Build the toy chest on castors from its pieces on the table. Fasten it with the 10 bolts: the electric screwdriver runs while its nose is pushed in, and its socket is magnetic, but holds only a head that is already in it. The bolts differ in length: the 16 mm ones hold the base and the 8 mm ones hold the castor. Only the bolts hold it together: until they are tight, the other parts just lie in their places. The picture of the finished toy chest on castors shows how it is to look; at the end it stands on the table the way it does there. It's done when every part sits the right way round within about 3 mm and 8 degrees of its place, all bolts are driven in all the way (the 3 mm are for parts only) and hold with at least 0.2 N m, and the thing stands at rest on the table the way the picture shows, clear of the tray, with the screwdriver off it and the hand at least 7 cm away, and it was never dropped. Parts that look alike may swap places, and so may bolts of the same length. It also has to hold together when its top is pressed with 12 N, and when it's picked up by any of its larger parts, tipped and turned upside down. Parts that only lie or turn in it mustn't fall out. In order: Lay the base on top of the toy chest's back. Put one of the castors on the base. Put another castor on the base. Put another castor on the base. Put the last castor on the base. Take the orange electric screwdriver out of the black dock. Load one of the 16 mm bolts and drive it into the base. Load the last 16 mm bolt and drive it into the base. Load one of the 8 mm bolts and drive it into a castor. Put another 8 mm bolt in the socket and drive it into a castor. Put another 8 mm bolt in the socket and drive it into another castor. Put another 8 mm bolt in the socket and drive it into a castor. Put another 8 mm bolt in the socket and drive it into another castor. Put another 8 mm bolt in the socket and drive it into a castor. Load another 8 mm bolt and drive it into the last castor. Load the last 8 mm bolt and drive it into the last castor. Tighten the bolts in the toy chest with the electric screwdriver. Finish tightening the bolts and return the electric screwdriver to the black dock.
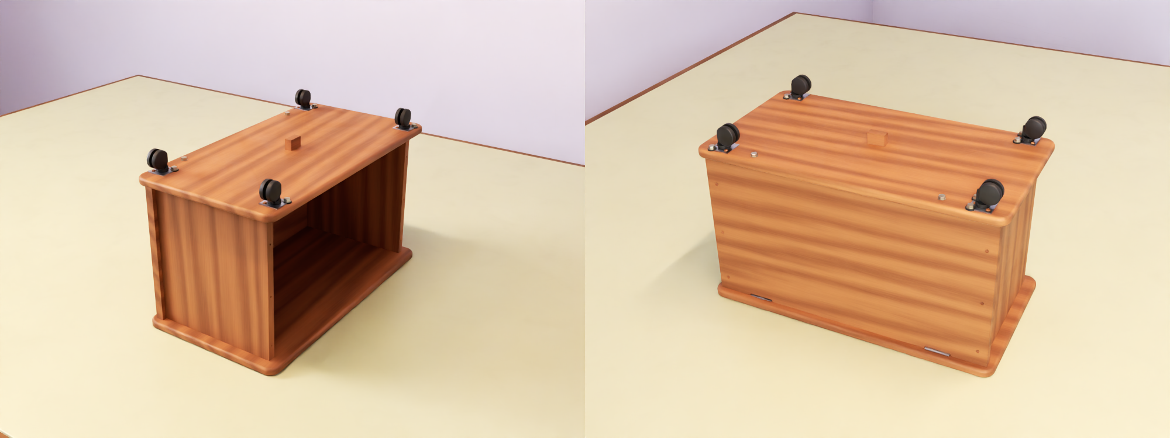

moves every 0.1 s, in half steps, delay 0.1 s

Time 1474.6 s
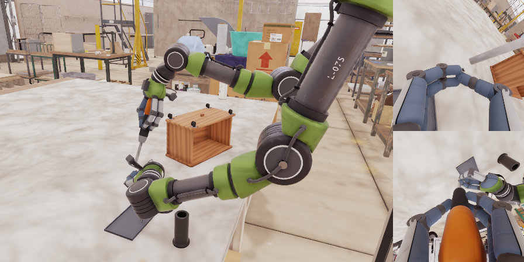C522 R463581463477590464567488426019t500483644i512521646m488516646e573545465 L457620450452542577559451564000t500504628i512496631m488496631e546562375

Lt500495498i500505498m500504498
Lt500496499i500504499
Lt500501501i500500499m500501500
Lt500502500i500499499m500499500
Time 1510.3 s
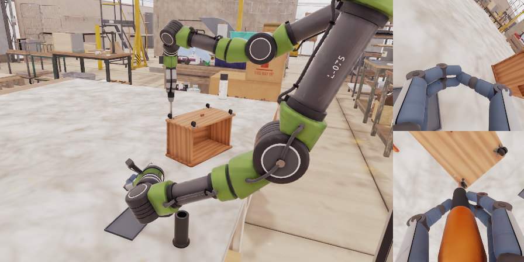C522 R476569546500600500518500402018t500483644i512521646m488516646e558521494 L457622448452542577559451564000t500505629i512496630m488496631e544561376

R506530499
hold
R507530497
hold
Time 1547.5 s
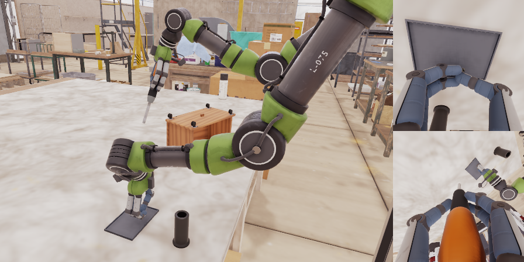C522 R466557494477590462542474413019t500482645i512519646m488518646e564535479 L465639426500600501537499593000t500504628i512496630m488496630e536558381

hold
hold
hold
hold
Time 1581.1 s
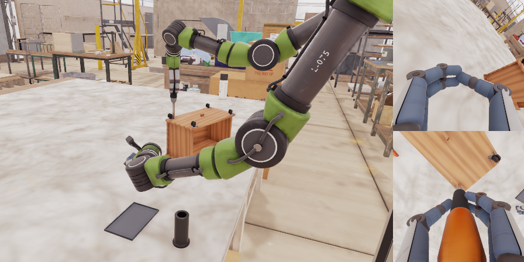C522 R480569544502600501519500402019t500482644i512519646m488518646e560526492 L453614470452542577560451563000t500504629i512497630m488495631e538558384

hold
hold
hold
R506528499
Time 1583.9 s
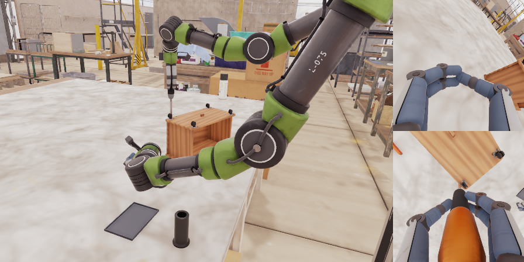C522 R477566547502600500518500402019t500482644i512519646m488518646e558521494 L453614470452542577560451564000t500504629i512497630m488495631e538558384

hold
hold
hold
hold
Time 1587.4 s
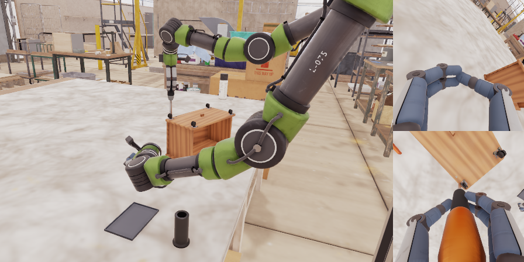C522 R477567547502600500518500402019t500482644i512519646m488518646e558521494 L453614470452542577560451564000t500504629i512497630m488495631e538558384

R506494491
R505498495
R503500496
R502504498
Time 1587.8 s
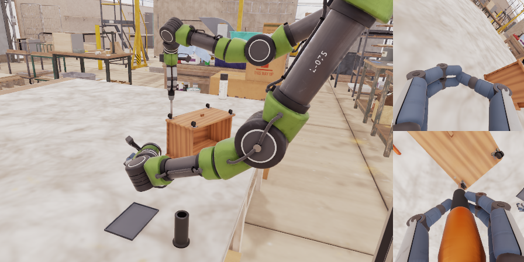C522 R477567546502600500518500402019t500482644i512519646m488518646e558522494 L453614470452542577560451564000t500504629i512497630m488495631e538558384

R502512498
R502518498
R502526498
R502526498
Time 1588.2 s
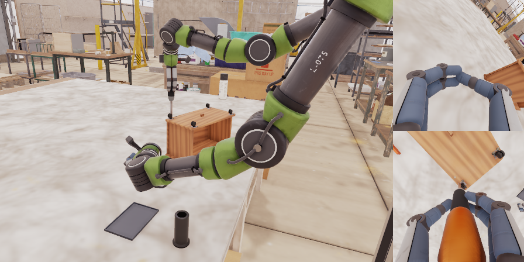C522 R477568546502600500518500402019t500482644i512519646m488518646e558522494 L453614470452542577560451563000t500504629i512497630m488495631e538558384

R502524498
R504522499
Rm500483493
R504502499
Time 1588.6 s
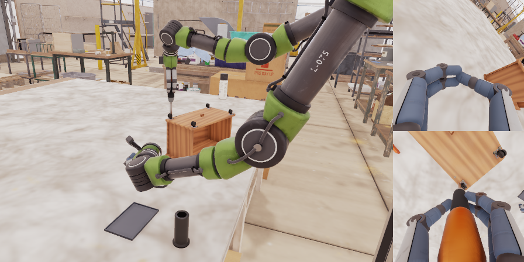C522 R477569546502600501519500402019t500482644i512519646m488518646e558521494 L453614470452542577560451563000t500504629i512497630m488495631e538558384

R506454499
R508420500
R513418498
R520444494
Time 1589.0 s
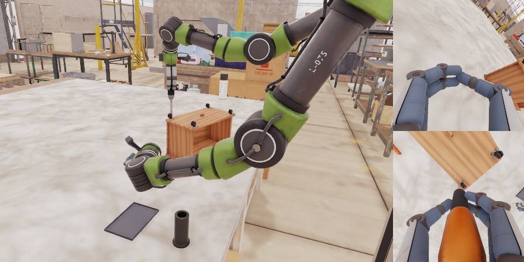C522 R477564546502600500518500402019t500482644i512519647m488518646e558521494 L453614470453542577560451564000t500504629i512497630m488495631e538558384

R527482489
R529508487
R520526490
R512532492
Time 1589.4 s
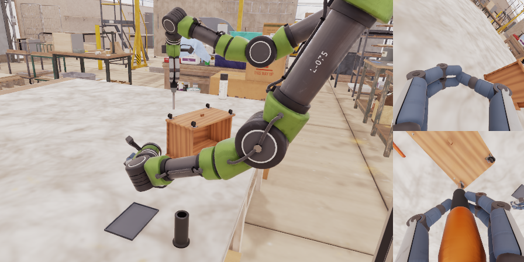C522 R480559545502600500518500402019t500482644i512519647m488518646e559524493 L453614470452542577560451563000t500504629i512497630m488495631e538558384

R503530493
R501524494
R501514494
R503506496i500482493
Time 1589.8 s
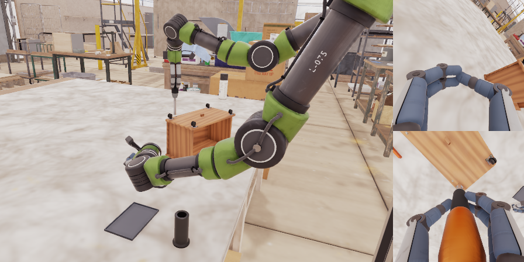C522 R481564544502600500518500402019t500482644i512519647m488518646e561527492 L453614470452542577560451564000t500504629i512497630m488495631e538558384

hold
hold
R502498498
hold
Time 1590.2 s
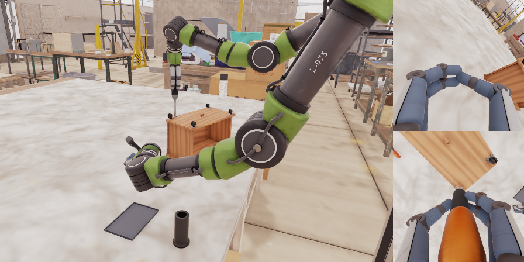C522 R481566544502600500518500402019t500482644i512519647m488518646e561527492 L453614470452542577560451564000t500504629i512497630m488495631e538558384

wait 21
Rm500484494
hold
hold
hold
hold
hold
hold
R498498500
R494500499
R494502497
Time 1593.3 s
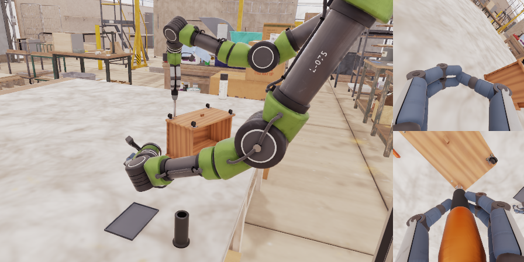C522 R481566544502600500518500402019t500482644i512519647m488518646e561527492 L453614470452542577560451564000t500504629i512497630m488495631e538558384

R497504495
R503506496
R505506497
R506510499
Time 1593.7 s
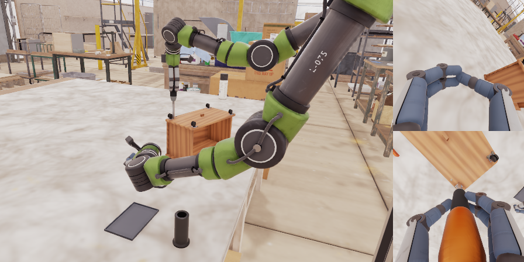C522 R479567543502600500518500402019t500482644i512519647m488518646e560526492 L453614470452542577560451564000t500504629i512497630m488495631e538558384

R506516499
R506522499
R504524501
R504522501
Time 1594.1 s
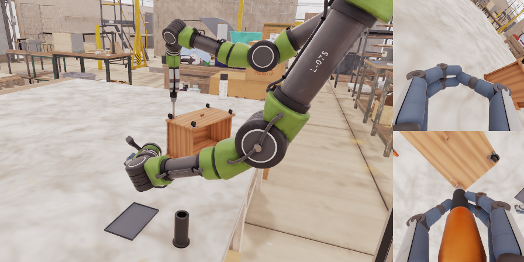C522 R480568543502600501518500402019t500482644i512519646m488518646e561527492 L453614470452542577560451563000t500504629i512497630m488495631e538558384

hold
R504518499m500483493
R504508499
R508464502
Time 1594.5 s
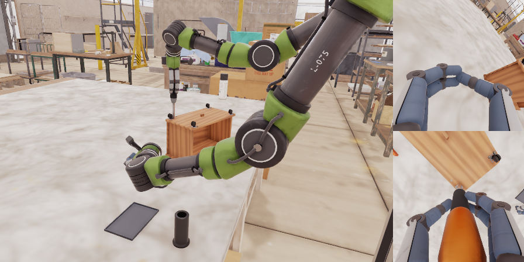C522 R480569543502600501519500402019t500482644i512519646m488518646e561526492 L453614470452542577560451563000t500504629i512497630m488495631e538558384

R508416502
R504402501
R499412496
R499450494
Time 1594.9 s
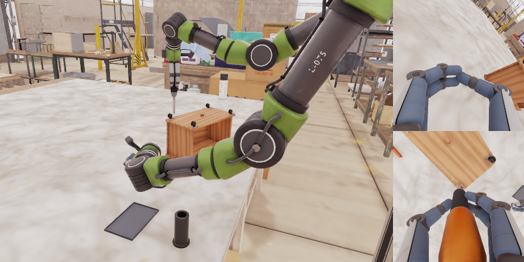C522 R480560544502600500518500402019t500482644i512519646m488518646e560525492 L453614470453542577560451564000t500504629i512497630m488495631e538558384

hold
R500492498
hold
hold
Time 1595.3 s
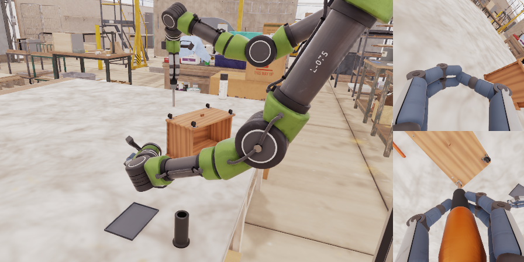C522 R479554543502600500518500402019t500482644i512519646m488518646e558523493 L453614470452542577560451564000t500504629i512497630m488495631e538558384

hold
hold
hold
hold
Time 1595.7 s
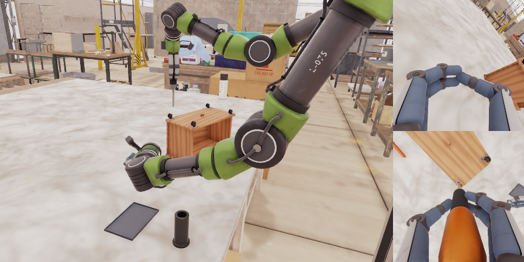C522 R479554543502600500518500402019t500482644i512519646m488518646e558523493 L453614470452542577560451564000t500504629i512497630m488495631e538558384

hold
hold
hold
hold
hold
hold
hold
hold
hold
hold
hold
hold
hold
Rt500519492
hold
hold
Rm500484494
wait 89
R502492498
R502486498
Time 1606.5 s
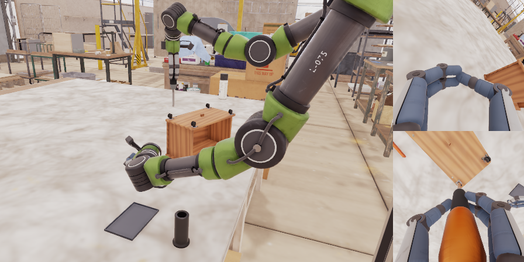C522 R479554543502600500518500402019t500482644i512519646m488518646e558523493 L453614470452542577560451564000t500504629i512497630m488495631e538558384

R515482515500502500500
R533484539500508500500
R556490566500514500500
R573496586500518500500
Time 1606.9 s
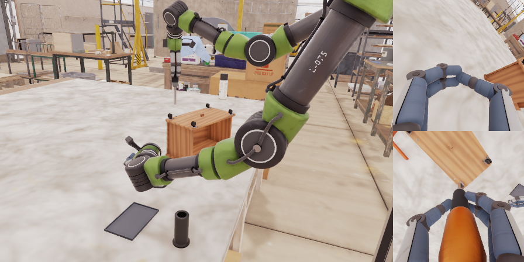C522 R482552547502600500516500401019t500482644i512519646m488518646e559522494 L453614470452542577560451563000t500504629i512497630m488495631e538558384

R583498598500518500500
R586500604500520500500
R585500606500520500500
R585498606502520500500
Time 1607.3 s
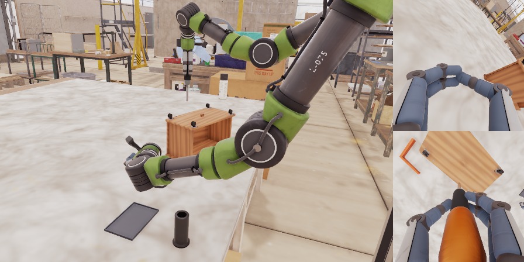C522 R495553563502600500505500400019t500482644i512519646m488518646e564525501 L453614470452542577560451563000t500504629i512497630m488495631e538558384

R585496606502520500500
R584494602502520500500
R582496602500520500500
R578498601500520500500
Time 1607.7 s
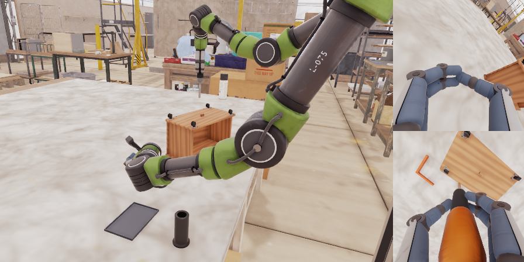C522 R510553581502600500493500400019t500482644i512519646m488518646e570525510 L453614470452542577560451564000t500504629i512497630m488495631e538558384

R563510584502516500500
R541524551502510500500
R520530522
R507524503
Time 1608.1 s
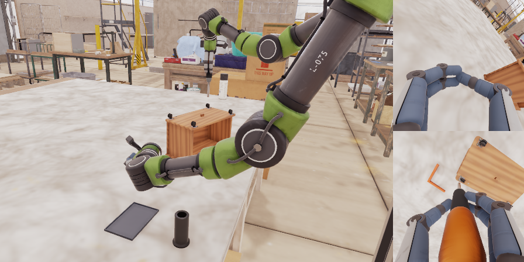C522 R520556595502600500484500401019t500482644i512519646m488518646e575522518 L453614470452542577560451564000t500504629i512497630m488495631e538558384

R500512498
R501504496
hold
hold
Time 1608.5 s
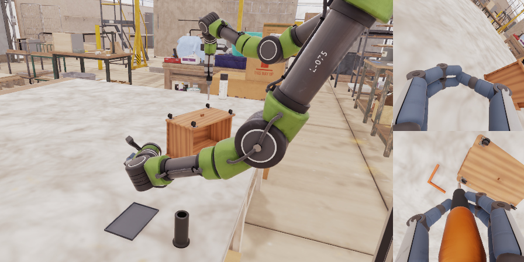C522 R520559595502600500484500401019t500482644i512519646m488518646e576523517 L453614470452542577560451564000t500504629i512497630m488495631e538558384

hold
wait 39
R503498496
R505508495
R507518493
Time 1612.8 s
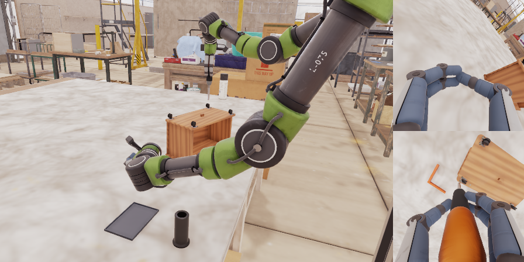C522 R520559595502600500484500401019t500482644i512519646m488518646e576523517 L453614470452542577560451564000t500504629i512497630m488495631e538558384

R507526493
R505526493
R503522494
R501516494
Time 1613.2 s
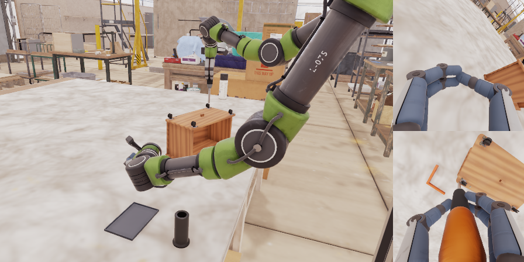C522 R521563595502600500484500401019t500482644i512519646m488518646e577526516 L453614470452542577560451564000t500504629i512497630m488495631e538558384

R501510496
hold
hold
hold
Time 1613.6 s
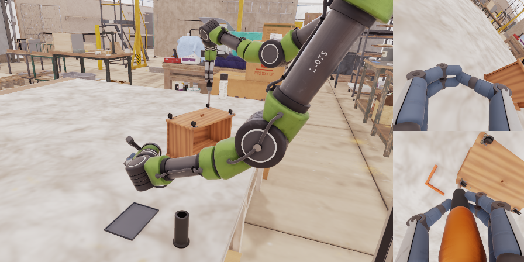C522 R521566594502600500484500401019t500482644i512519646m488518646e577526516 L453614470452542577560451564000t500504629i512497630m488495631e538558384

R503496496
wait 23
Ri500481492
hold
hold
hold
hold
hold
hold
hold
hold
hold
hold
hold
hold
hold
hold
hold
hold
R501496496
R499496496
R499498496
R499498496
R501500496
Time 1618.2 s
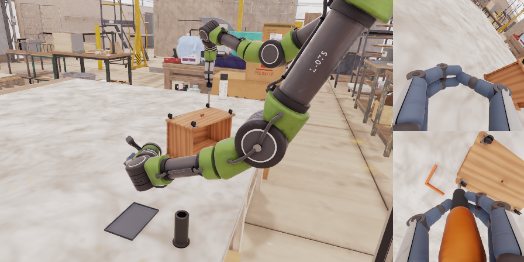C522 R520567594502600500484500401019t500482644i512519646m488518646e577526516 L453614470452542577560451564000t500504629i512497630m488495631e538558384

R501502496
R503506496
R505512495
R505518495
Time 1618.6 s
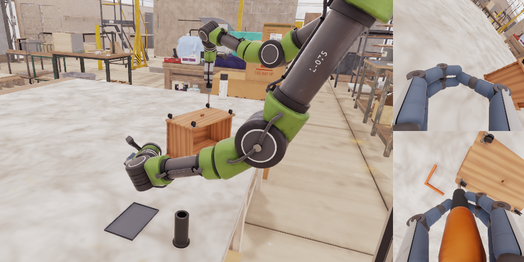C522 R520568594502600500484501401019t500482644i512519646m488518646e577527516 L453614470452542577560451564000t500504629i512497630m488495631e538558384

R505524497
R502526498
Ri500482493
R502520498m500483493
